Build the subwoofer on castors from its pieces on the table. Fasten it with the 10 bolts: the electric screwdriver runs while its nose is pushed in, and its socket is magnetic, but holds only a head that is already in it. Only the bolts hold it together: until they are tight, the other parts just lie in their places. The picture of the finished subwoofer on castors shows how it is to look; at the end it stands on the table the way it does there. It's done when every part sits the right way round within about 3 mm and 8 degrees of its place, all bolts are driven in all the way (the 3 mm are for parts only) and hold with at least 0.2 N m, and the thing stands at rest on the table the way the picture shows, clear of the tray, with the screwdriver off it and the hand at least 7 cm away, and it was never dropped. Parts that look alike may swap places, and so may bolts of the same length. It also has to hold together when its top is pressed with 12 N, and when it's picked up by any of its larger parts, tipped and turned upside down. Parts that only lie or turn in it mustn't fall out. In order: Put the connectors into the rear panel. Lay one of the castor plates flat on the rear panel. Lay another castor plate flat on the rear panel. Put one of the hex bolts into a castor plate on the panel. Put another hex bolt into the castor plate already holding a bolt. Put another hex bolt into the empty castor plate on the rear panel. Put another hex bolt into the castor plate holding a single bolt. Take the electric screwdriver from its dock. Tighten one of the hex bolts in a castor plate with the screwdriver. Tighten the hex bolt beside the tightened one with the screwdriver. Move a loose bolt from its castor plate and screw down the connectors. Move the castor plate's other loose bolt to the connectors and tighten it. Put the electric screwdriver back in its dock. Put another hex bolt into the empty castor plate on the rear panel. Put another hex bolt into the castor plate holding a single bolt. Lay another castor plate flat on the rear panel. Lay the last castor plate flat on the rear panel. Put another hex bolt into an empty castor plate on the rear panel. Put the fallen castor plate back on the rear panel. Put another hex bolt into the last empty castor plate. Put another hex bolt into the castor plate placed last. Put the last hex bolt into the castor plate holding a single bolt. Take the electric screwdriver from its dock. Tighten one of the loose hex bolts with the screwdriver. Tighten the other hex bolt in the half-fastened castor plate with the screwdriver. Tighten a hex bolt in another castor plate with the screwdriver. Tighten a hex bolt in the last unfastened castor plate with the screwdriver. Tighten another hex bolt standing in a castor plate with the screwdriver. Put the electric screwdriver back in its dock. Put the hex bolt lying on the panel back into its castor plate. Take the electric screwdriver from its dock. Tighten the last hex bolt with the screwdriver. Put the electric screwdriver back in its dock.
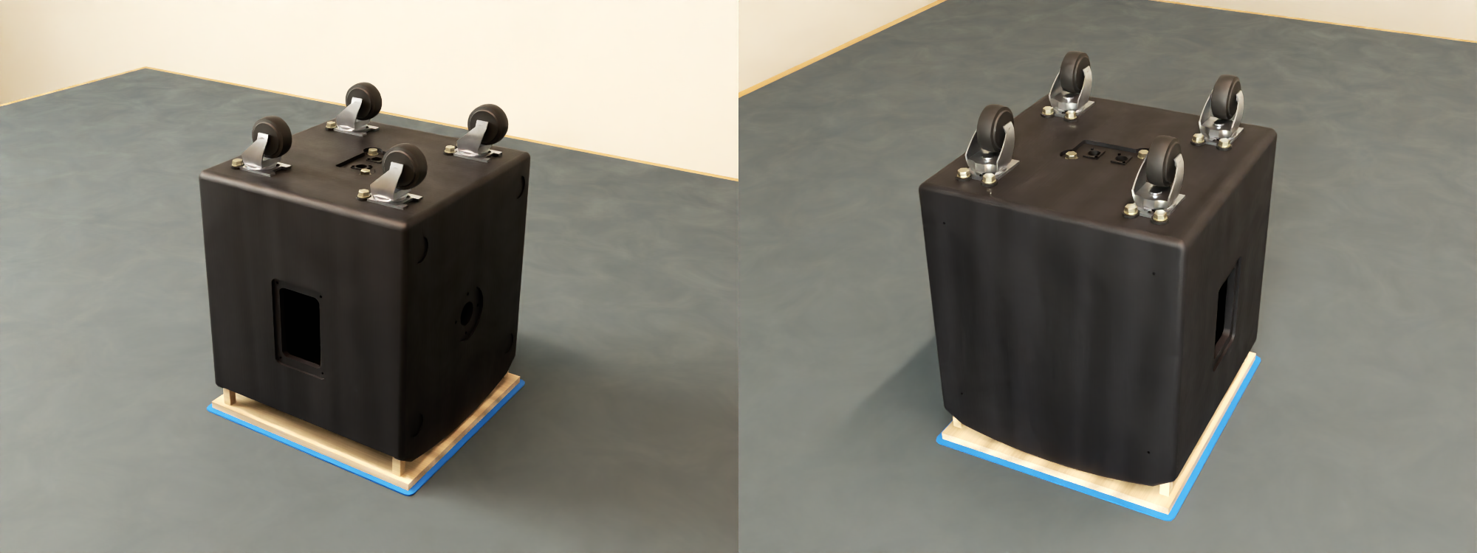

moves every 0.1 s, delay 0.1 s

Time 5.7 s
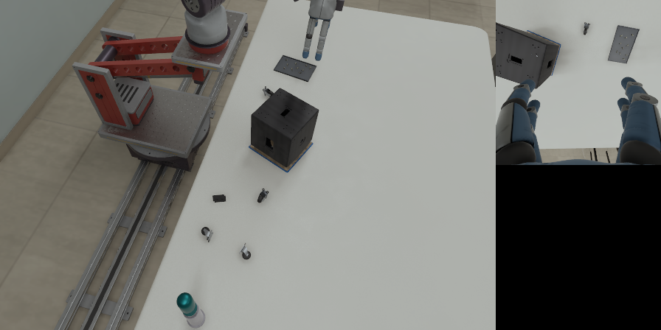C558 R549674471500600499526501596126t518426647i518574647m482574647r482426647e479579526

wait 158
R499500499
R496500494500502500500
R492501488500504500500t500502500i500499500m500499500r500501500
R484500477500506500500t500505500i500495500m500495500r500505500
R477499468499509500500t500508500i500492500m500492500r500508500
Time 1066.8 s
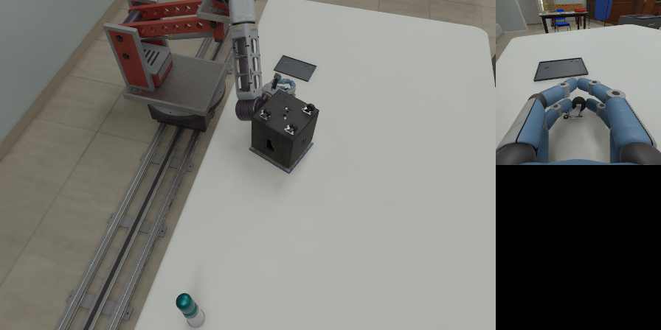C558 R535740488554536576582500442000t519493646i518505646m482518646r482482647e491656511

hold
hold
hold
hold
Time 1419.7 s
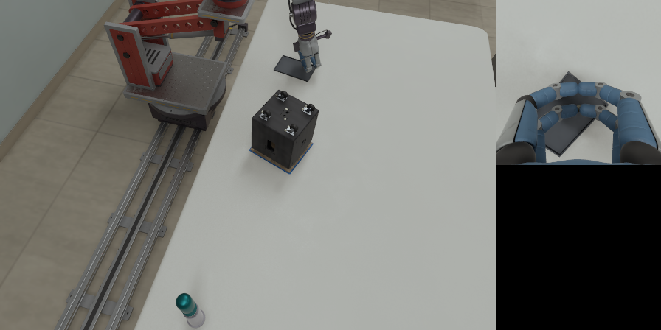C558 R558744521522597504527498404000t519493630i518507630m482509631r482491631e516601559

R493470481488515497500
R491469479487518496500
R489469480487518495500
R488469480487518494500
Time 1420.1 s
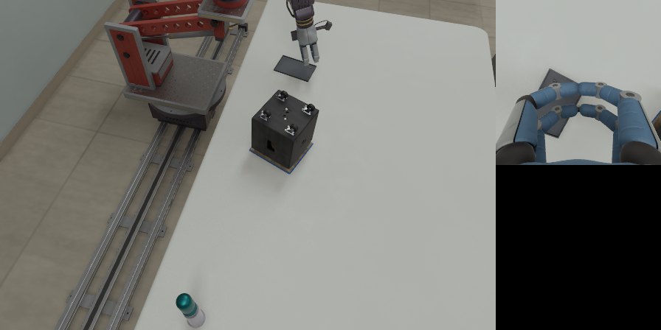C558 R556730512525595482504480402000t519493630i518507630m482509631r482491630e509593568

R489470478488518493500
R489473477489518491500
R487479476489517491500
R484484473489517490500
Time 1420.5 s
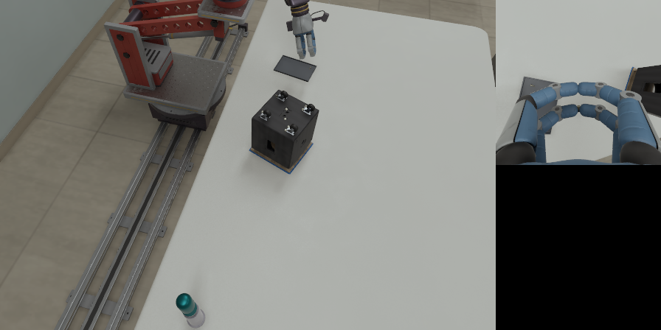C558 R551717503528587460477465409000t519493630i518507630m482509631r482491630e503587576

R483487470489518489500
R484488468490518488500
R483490467491517488500
R483489466491516487500
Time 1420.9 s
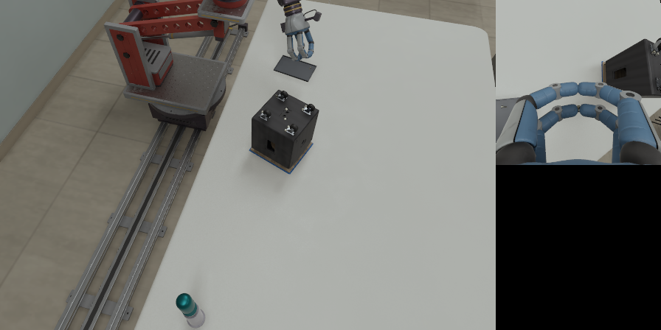C558 R545711490528575440449459424000t519493630i518507630m482509631r482491630e500587575

R482487465490516486500
R482486465490515485500
R482487464490514484500
R483488465491513484500
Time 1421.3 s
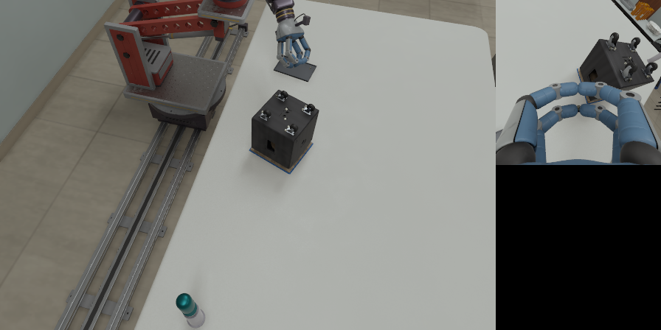C558 R538705475527561425426463444000t519493630i518507630m482509631r482491630e498589570

R483489466491512483500
R483491467491511483500
R483492465491511483500
R484493467491509483500
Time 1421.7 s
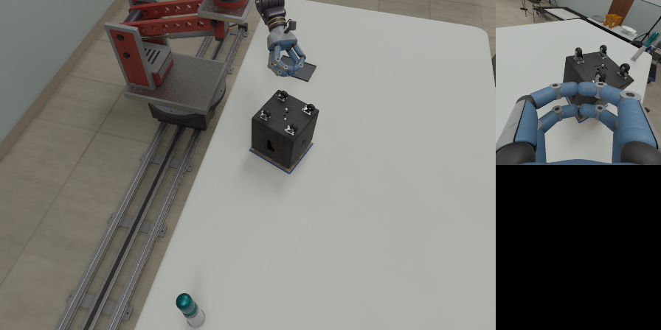C558 R531700460526545414410478462000t519493630i518507630m482509631r482491630e497592562

R484495470492507484500
R487497476493505487500
R492499483495504491500
R495500491497502495500
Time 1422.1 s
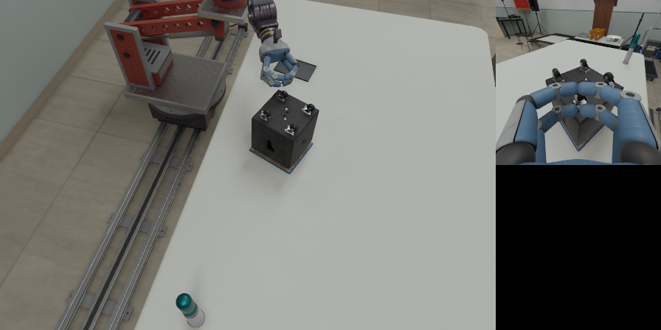C558 R525697447525530408404496473000t519493630i518507630m482509631r482491630e495598553

hold
hold
hold
hold
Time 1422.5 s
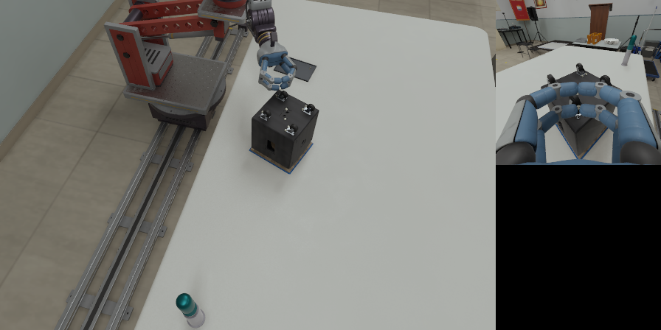C558 R524697445524526407403500475000t519493630i518507630m482509631r482491630e495600551

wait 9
Ri500498499m500496498r500504498
R501502500i500499499
R501504500t500501499m500497498r500503498
R501506500
R501505500t499500500i500499500m500497499r500503499
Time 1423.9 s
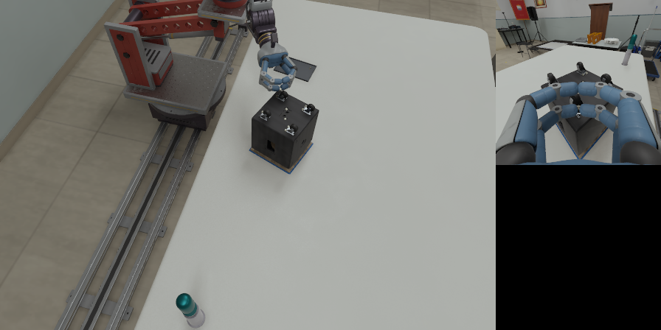C558 R524698445524526407403500475000t519494630i518507630m482509631r482491631e495600550

Rt499500500r500502499
R500501500t500500501m500498499
Rt501500500
R500501500
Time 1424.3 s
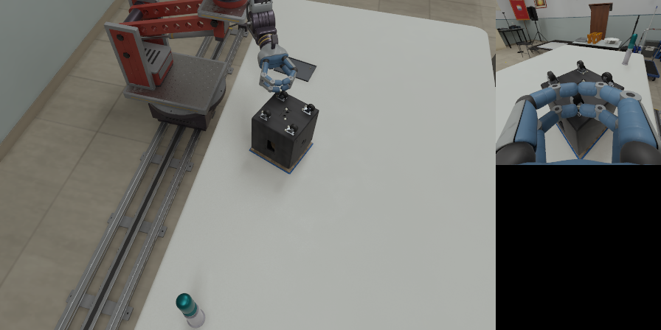C558 R524699445524526407403500475000t518493630i518507630m482509631r482491631e496601549

hold
hold
hold
hold
hold
hold
Ri500500499
hold
hold
hold
Ri500499500
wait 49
R500501500
R500502501
R500503501
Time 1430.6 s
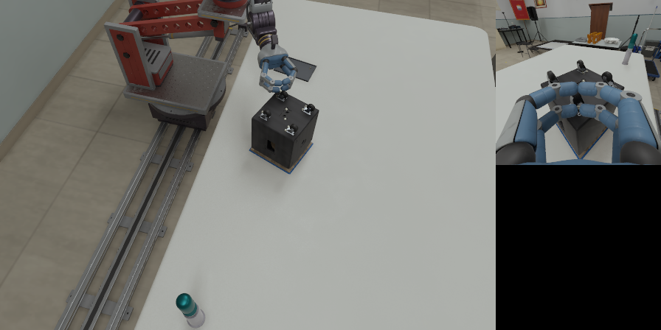C558 R524699445524526407403500475000t519493630i518507630m482509631r482491631e496601549

R499503500
R499503500
hold
hold
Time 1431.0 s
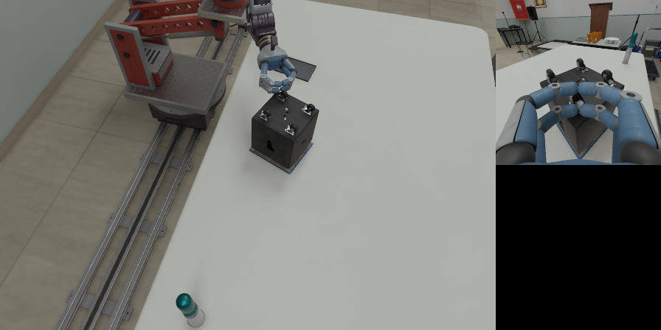C558 R524701445524526407403500475000t519493630i518507630m482509631r482491631e496602548

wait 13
R500501500
R500502500
R500503499
R500502499
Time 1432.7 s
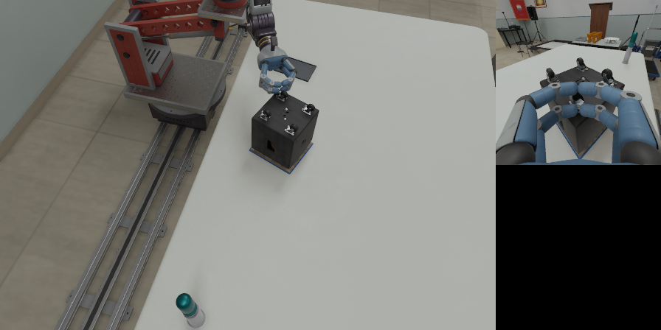C558 R524701445524526407403500475000t519493630i518507630m482509631r482491631e496602548

R500501499
hold
Rm500498499
hold
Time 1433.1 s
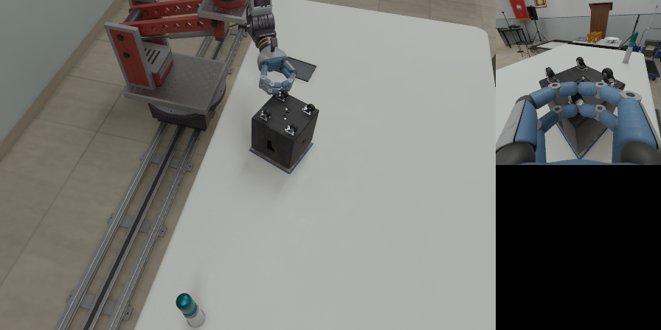C558 R524702445524526407403500475000t519493630i518507630m482509631r482491630e496603547

hold
hold
hold
hold
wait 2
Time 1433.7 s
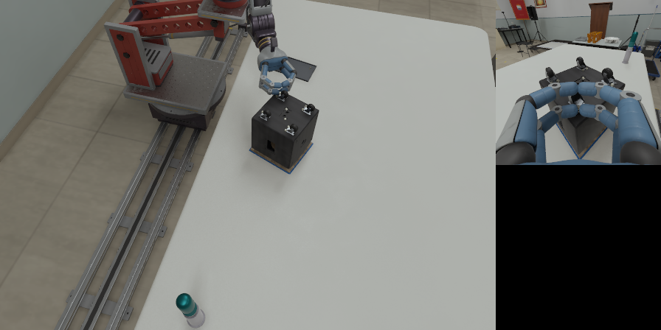C558 R524702445524526407403500475000t519493630i518507630m482509631r482491630e496603547

hold
hold
R500501500
hold
